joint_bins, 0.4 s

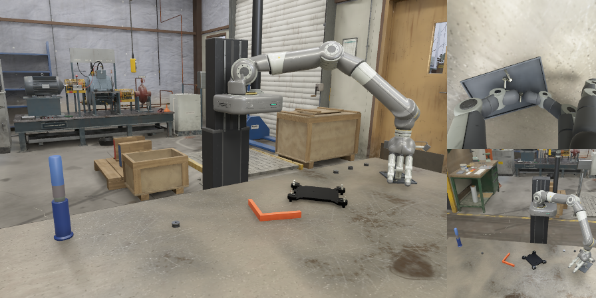R joints -56 74 -31 65 21 59 62, 599 417 9, 3 -5 -100, 54 -84 5, 8, tips 0 -17 157, 30 122 159, 0 15 160, -30 125 157. Torso joints 814. Base. Camera 1342 -880 426, -84 50 -22, 51 86 0

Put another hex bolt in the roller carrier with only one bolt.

128 128 128 128 128 128 128 5 128 131 129 128 127 129 128 125 128 128 128 128 128 128 128 128
